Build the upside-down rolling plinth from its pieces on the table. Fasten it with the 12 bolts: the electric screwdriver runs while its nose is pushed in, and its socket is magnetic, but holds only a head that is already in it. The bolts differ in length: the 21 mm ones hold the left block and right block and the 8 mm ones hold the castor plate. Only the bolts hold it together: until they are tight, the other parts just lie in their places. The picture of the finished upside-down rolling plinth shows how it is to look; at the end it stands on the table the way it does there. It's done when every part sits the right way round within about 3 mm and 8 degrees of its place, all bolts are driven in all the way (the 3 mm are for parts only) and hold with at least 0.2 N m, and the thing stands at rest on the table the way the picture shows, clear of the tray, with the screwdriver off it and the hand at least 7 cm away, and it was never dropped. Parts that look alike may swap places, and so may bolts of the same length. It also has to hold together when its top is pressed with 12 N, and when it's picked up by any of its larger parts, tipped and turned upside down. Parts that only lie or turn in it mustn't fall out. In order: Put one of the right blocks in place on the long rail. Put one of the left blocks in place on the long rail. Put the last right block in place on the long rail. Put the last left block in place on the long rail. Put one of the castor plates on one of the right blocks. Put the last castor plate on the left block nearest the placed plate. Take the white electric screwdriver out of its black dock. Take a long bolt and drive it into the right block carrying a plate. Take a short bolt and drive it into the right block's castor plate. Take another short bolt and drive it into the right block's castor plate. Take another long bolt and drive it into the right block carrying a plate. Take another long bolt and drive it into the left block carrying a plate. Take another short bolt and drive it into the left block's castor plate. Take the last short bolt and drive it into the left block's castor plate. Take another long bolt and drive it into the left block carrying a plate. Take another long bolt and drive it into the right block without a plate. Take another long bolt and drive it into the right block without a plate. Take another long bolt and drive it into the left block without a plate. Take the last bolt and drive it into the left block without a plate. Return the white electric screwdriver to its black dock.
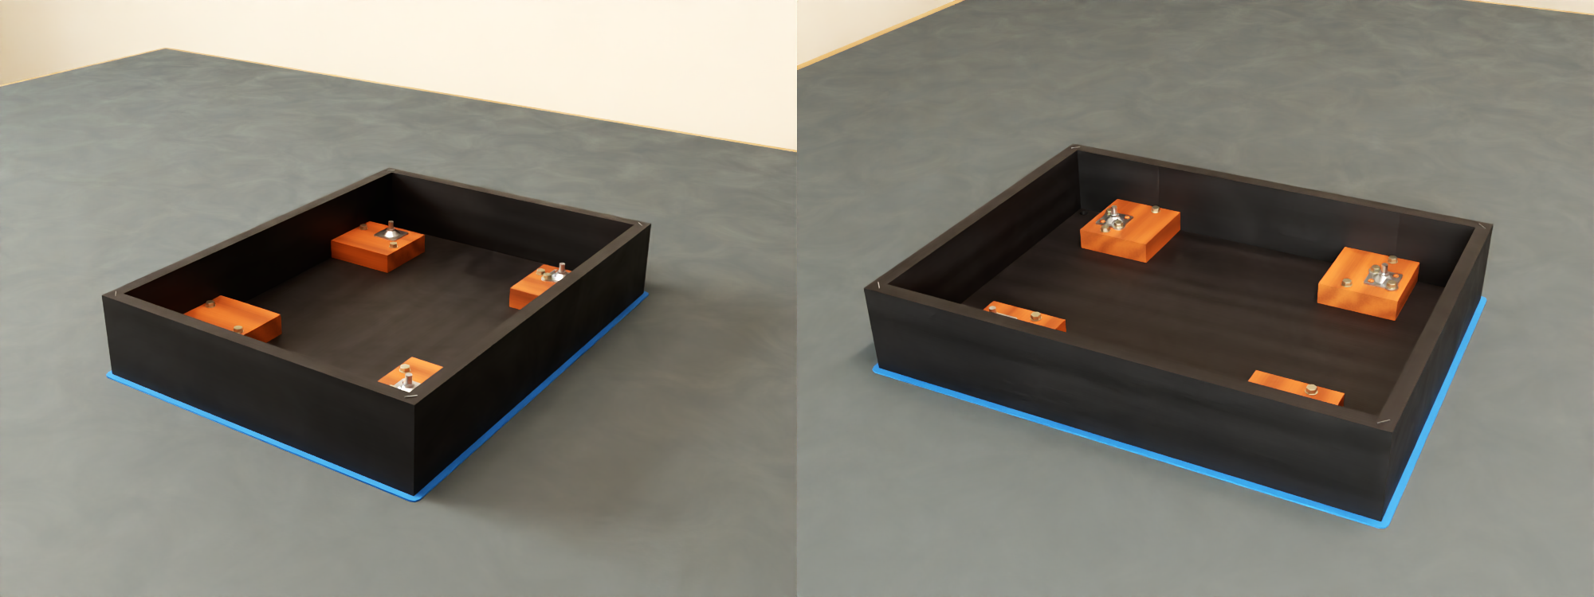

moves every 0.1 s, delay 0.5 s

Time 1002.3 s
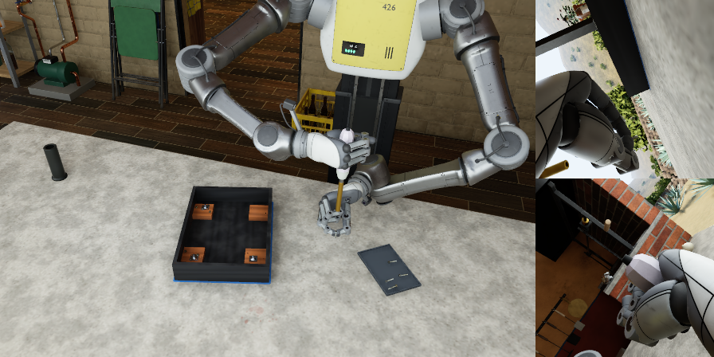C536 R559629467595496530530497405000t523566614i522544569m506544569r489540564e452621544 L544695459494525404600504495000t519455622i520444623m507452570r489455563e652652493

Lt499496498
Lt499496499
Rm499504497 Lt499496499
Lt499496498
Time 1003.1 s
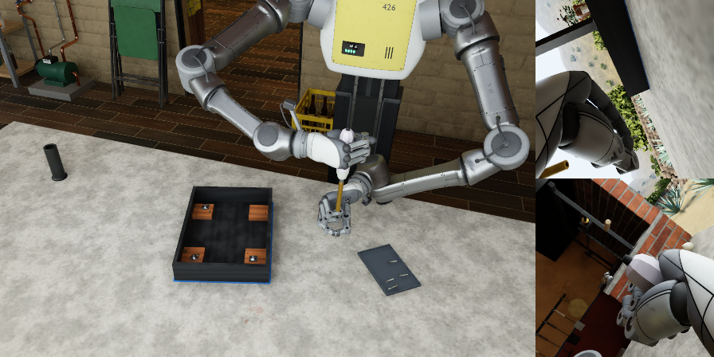C536 R559629467595496530530497405000t523566614i522544569m506544569r489540564e452621544 L544695459494525404600504495000t519455622i520444623m507452570r489455563e652652494

Lt499496499
Rm501504496r499507494 Lt499496499
Lt499496498
Lt499497498
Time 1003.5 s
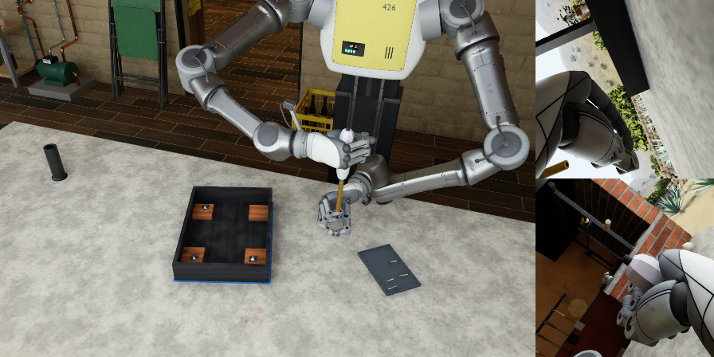C536 R559629467595496530530497405000t523566614i522545569m505544569r489540564e452621544 L544695459494525404600504495000t519455622i520444623m507452570r489455563e652652494

Lt499497498
Rr499507493 Lt499496498
Lt499496498
Lt499496499
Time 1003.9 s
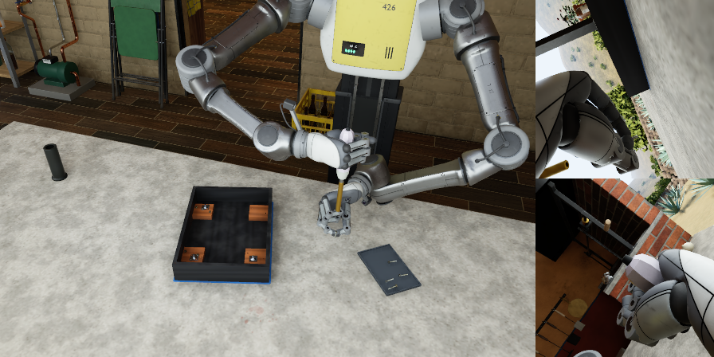C536 R559629467595496530530497405000t523566614i522545569m506544569r489540564e452621544 L544695459494525403600504495000t519455622i520444623m507452570r489455563e652652494

Lt499496499
Lt499496498
Lt499497498
Lt499497498
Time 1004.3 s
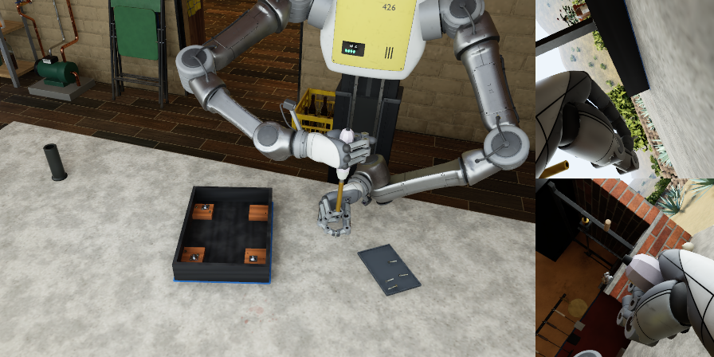C536 R559629467595496530530497405000t523566614i522545569m506544569r489540564e452621544 L544695459494525403600504495000t519455622i520444623m507452570r489455563e652652494

Lt499496498
Rm499504496 Lt499496498
Lt499496499
Rr500507493 Lt499496499
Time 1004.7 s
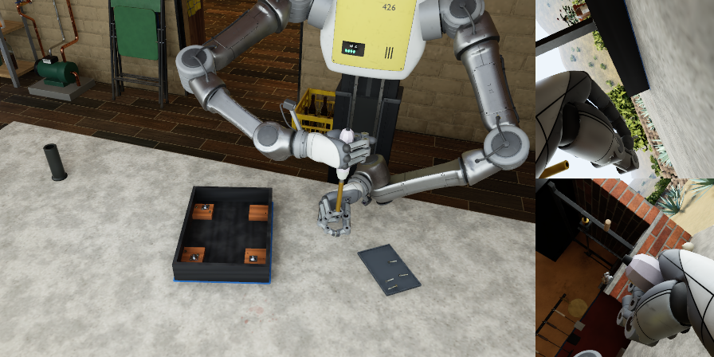C536 R559629467595496530530497405000t523566614i522545569m506544569r489540564e452621544 L544695459494525404600504495000t519455622i520444623m507452570r489455563e652652494

Lt499496498
Lt499497498
Lt499497498
Rm501504496 Lt499496498
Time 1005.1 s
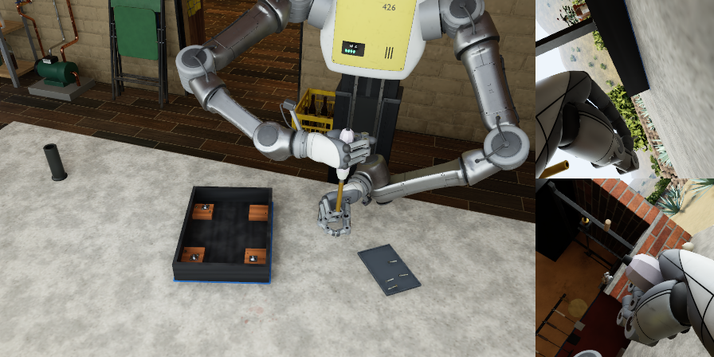C536 R559629467595496530530497405000t523566614i522544569m506544569r489540564e452621544 L544695459494525403600504495000t519455622i520444623m507452570r489455563e652652494

Lt499496498
Lt499496499
Lt499496499
Lt499496498
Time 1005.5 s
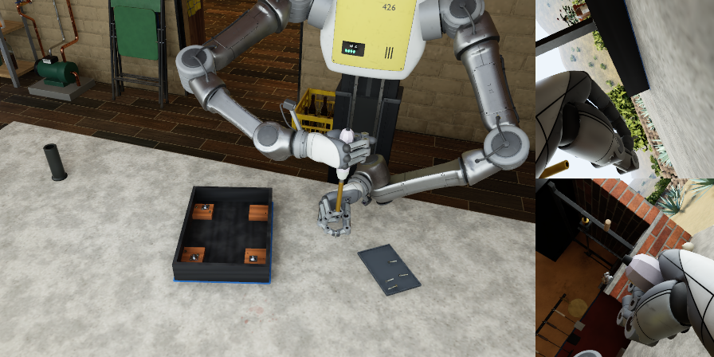C536 R559629467595496530530497405000t523566614i522544569m505544569r489540564e452621544 L544695459494525404600504495000t519455622i520444623m507452570r489455563e652652494

Lt499497498
Lt499497498
Ri501507494 Lt499496498
Lt499496498
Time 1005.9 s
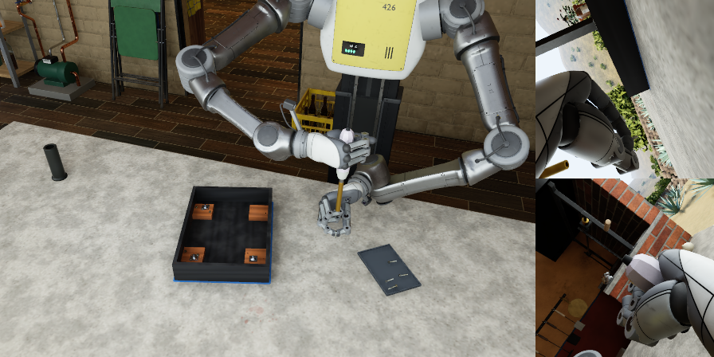C536 R559629467595496530530497405000t523566614i522545569m506544569r490540564e452621544 L544695459494525403600504495000t519455622i520444623m507452570r489455563e652652494

Lt499496498
Lt499496498
Rm499504496 Lt499496498
Lt499496498
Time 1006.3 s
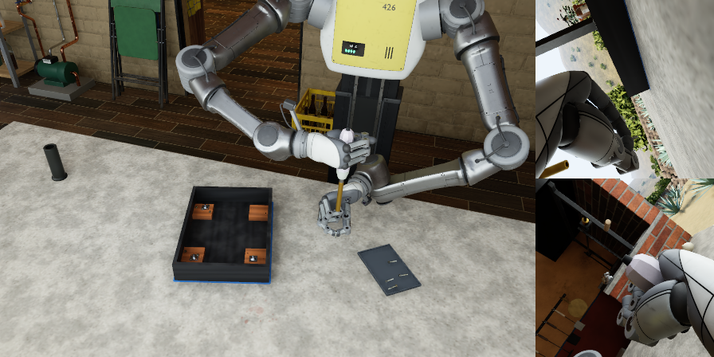C536 R559629467595496530530497405000t523566614i522545569m506544569r490540564e452621544 L544695459494525404600504495000t519456622i520444623m507452570r489455563e652652494

Lt499496498
Lt499496498
Lt499496498
Ri501506494 Lt499496498
Rr499507493 Lt499496498
Rm501504496 Lt499496498
Lt499496498
Lt499496498
Lt499496498
Lt499496498
Lt499496498
Lt499496498
Lt499496498
Lt499496498
Rm499503497 Lt498496498
Lt498496498
Lt498496498
Rr499507494 Lt498496498
Lt498496498
Ri500506493 Lt498496498
Lt498496498
Rm501504496 Lt498496498
Lt498496498
Lt498496498
Lt498496498
Rr500507493 Lt498496498
Lt498496498
Lt498496498
Lt498496498
Lt498496498
Lt498496498
Ri501506494 Lt498496498
Rm500504497 Lt498496498
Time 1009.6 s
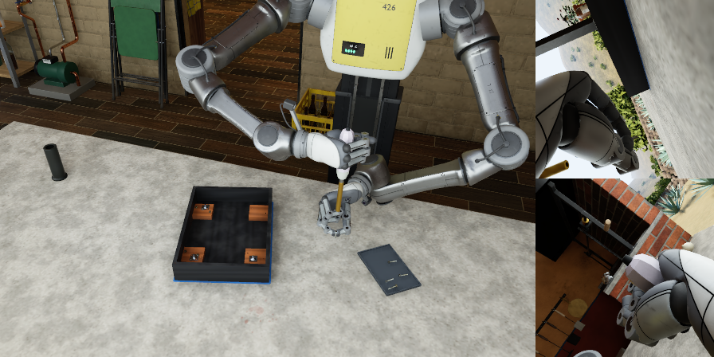C536 R559629467595496530530497405000t523566614i522545569m505544569r490540564e452621544 L544695459494525403600504495000t519455622i520444623m507452570r489455563e652652494

Lt498496498
Lt498496498
Lt498496498
Rm499503496 Lt498496498
Lt498496498
Lt498496498
Lt498496498
Lt498496498
Lt498496498
Rm500504497 Lt498496498
Lt498496498
Rm501504497 Lt498496498
Lt498496498
Lt498496498
Rr499507493 Lt498496498
Lt498496498
Lt498496498
Lt498496498
Lt498496498
Rm500503496 Lt498496498
Lt498496498
Lt498496498
Lt498496498
Lt498496498
Lt498496498
Lt498496498
Lt498496498
Lt498496498
Rm499504497 Lt498496498
Lt498496498
Lt498496498
Lt498496498
Lt498496498
Lt498496498
Rm501504496 Lt498496498
Lt498496498
Lt498496498
Rr500507494 Lt498496498
Lt498496498
L500496501500495500500t498496498
L498491500500489500500t498496498
L496485500501483500500t498496498
L495480501501478500500t498496498i501503498e467516509
L496478501501475500500t498496498
L496478501500475499500t498496499
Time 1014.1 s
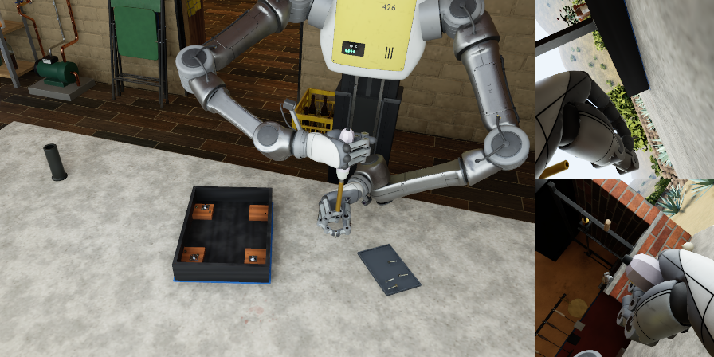C536 R559629467595496530530497405000t523566614i522545569m506544569r490540564e452621544 L544695459496526403600505497000t519455622i520444623m507452570r489455563e651653494

Rr499507493 L497481501500477499500t498497499
L498484501500481500500t498497499
Rm499503496 L499489502500488500500t498497499
Lt498497499
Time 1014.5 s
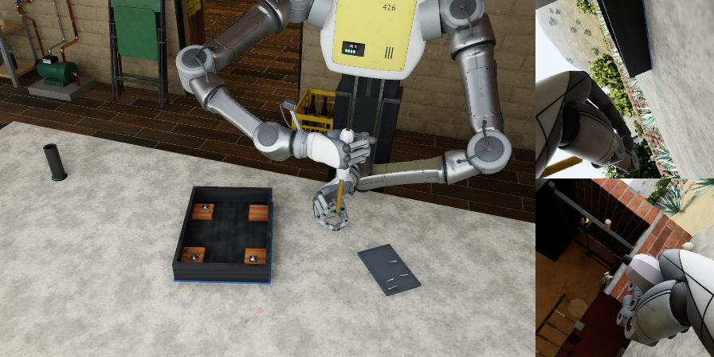C536 R559629467595496530530497405000t523566614i522545569m506544569r490540564e452621544 L544687458524527407596505526000t519455622i520444623m507452570r489455563e639659498

Lt498497499
L501499501500499500500t498497499
Lt498497499
Rm500504497 Lt498497499
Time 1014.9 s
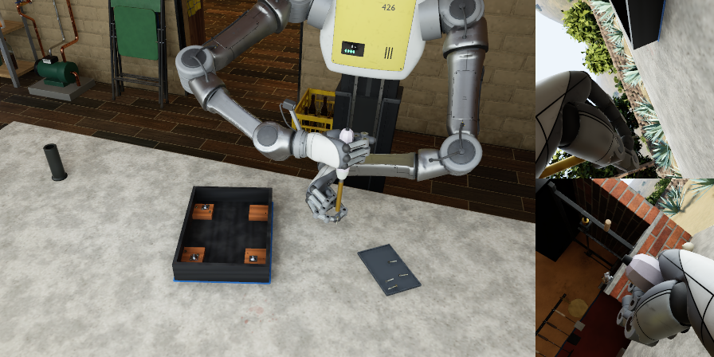C536 R559629467595496531530496405000t523566614i522545569m506544569r489540564e452621544 L544681459548528417586504551000t519455622i520444623m507452570r489455563e626663502

Lt498497499
Lt498497499
Rm501504496 Lt498497499
Lt498497499
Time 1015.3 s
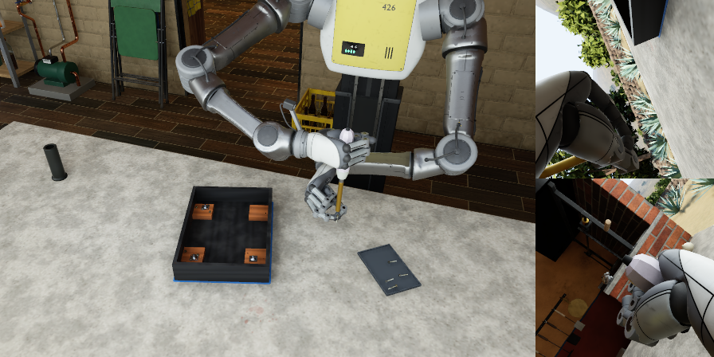C536 R559629467595496530530497405000t523566614i522544569m505543569r489540564e452621544 L544681459549528418585504552000t519455622i520444623m507452570r489455563e625663503

Lt498497499
Lt498497499i500503499
Lt498497499
Lt498497499
Lt498496498i500504498
Lt499496498i501504498
Lt499496498
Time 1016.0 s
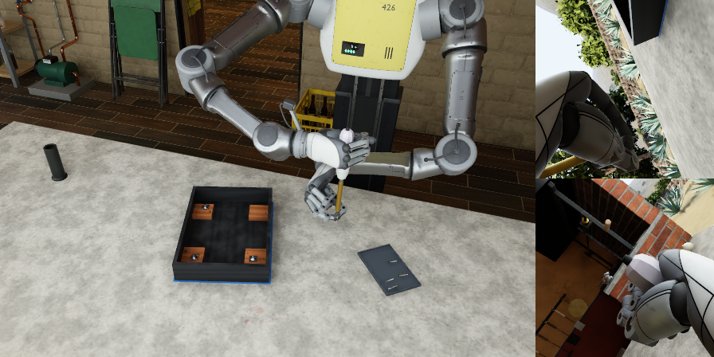C536 R559629467595496530530497405000t523566614i522545569m506544569r489540564e452621544 L544681459549528418585504552000t519455622i520444623m507452570r489455563e625663503

Lt498496498
Lt498496498
Rm499504496 Lt498496498
Lt498496498
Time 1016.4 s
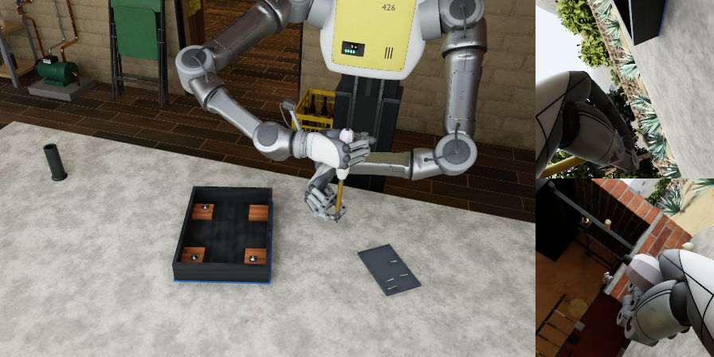C536 R559629467595496530530497405000t523566614i522545569m506544569r489540564e452621544 L544681459549528418585504552000t519455622i520444623m507452570r489455563e625663503

Lt498496498
Lt498496498
Lt498496498
Lt498495498
Lt498495498
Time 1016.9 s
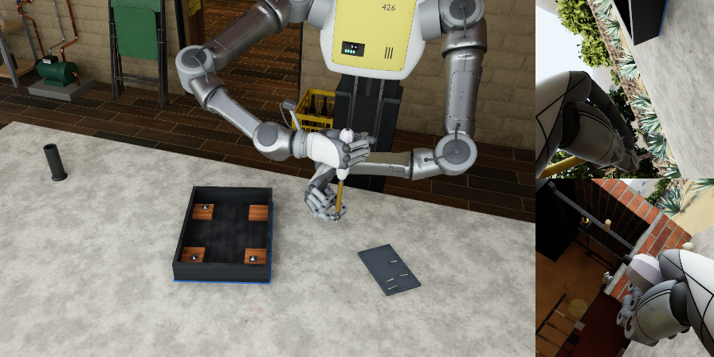C536 R559629467595496530530497405000t523566614i522544569m505544569r489540564e452621544 L544681459549528418585504552000t519455622i520444623m507452570r489455563e625663503

Rm501504497 Lt498495498
Lt498496498
Lt498496498
Lt498495498
Lt498495498
Lt498495498
Rm500503496 Lt498496498
Lt498496498
Lt498495498
Lt498495498
Lt498495498
Lt498495498
Lt498495498
Lt498496498
Lt499496498
Rm499504497 Lt499495498
Lt499495498
Lt499495498
Lt499496498
Lt499496498
Lt499495498
Lt499495498
Rm501503496 Lt499495498
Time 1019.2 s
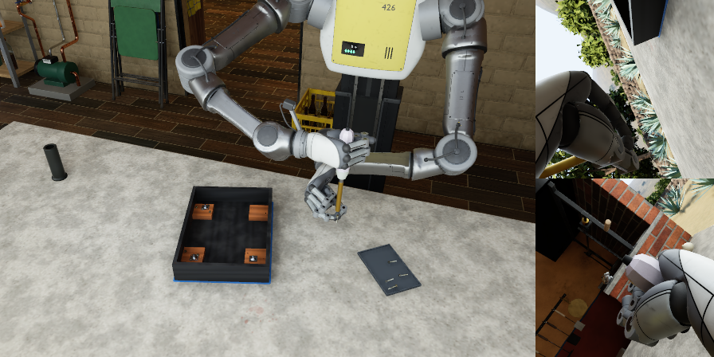C536 R559629467595496530530497405000t523566614i522545569m505544569r489540564e452621544 L544681459549528418585504552000t519455622i520444623m507452570r489455563e625663503

Lt499495498
Lt499495498
Lt499496498
Lt499496498
Lt499495498
Lt499495498
Lt499495498
Lt499495498
Lt499495498
Lt499496498
Lt499496498
Lt499495498
Lt499495498
Rm499504497 Lt499495498
Lt499495498
L501497501499502501500t499495498
L500494501497504502500t499496498e506495493
L500492501497504502500t499496498
L500491501498503502500t499495498
Rm501504496 L501492501t499495498
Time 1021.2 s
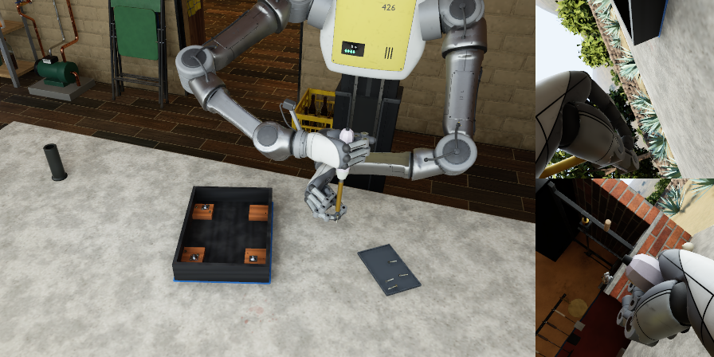C536 R559629467595496530530497405000t523566614i522545569m505544569r489540564e452621544 L544681459549528418585504552000t519455622i520444623m507452570r489455563e625663503

L501493501499500500500t499495498
L500495501t499495498
L500497501t499496498
Lt499496498
